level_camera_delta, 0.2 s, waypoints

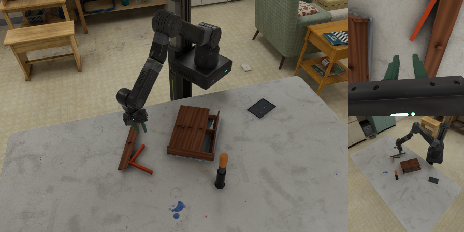R -200 1065 952, 20 98 -3, -98 20 -8, 27. Base. Camera 1172, -2 71 70, 100 3 0

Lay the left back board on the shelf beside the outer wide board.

R478505499492464495506 B500500500
